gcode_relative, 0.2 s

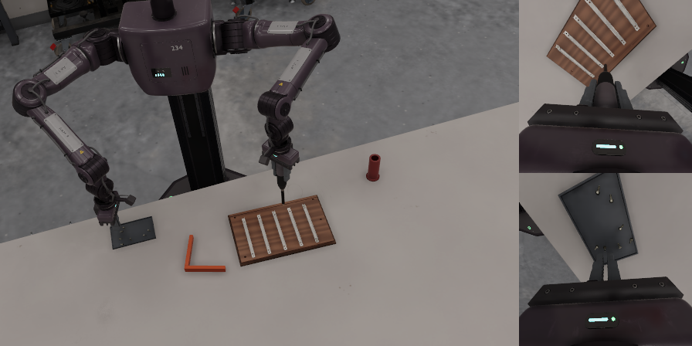R 479 -231 802, 0 -1 -100, 100 -6 0, 7. L 443 337 963, 1 -1 -100, -65 -76 0, 31. Base. Camera 1642 324 2324, -66 -3 -75, 3 100 -7

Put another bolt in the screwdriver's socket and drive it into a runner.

T1 G91 G1 X-0.1 Y-0.7 Z-3.9 A0.0 B0.0 C0.0 S8.3
T2 G91 G1 X-2.1 Y13.9 Z-7.4 A0.0 B0.0 C0.0 S0.0
